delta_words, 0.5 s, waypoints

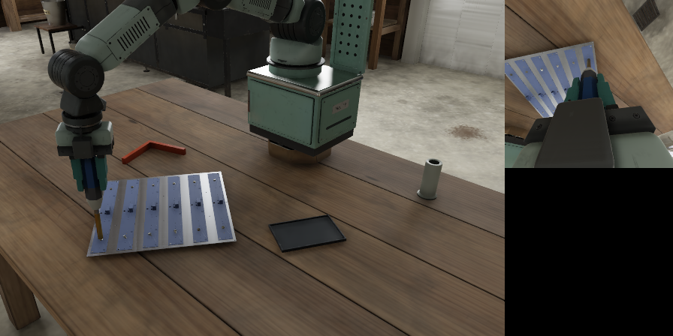R -317 453 761, -5 100 1, -98 -5 -17, 31. Camera 609, 0 48 88, 100 0 0

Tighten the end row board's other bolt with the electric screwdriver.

R left 1 near 1 tipaway 0 close 31
